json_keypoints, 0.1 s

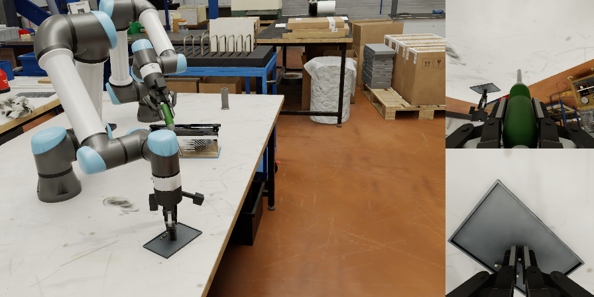R 567 -629 30, 0 0 -100, 34 -94 -1, 6. L 402 -191 236, 44 -43 -79, 70 72 -1, 30. Camera 982 -1584 703, -24 89 -38, 97 24 -4
{"right": {"points": [567.0, -629.2, 150.0, 562.2, -616.2, 30.1, 571.0, -641.0, 30.0]}, "left": {"points": [348.7, -138.6, 330.5, 419.1, -172.8, 236.2, 384.1, -208.8, 236.5]}}

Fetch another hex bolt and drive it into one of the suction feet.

{"right": {"points": [575.0, -628.6, 157.0, 570.2, -615.7, 37.1, 579.0, -640.3, 37.0]}, "left": {"points": [348.3, -138.5, 331.1, 408.3, -183.7, 237.0, 394.3, -198.0, 237.1]}}
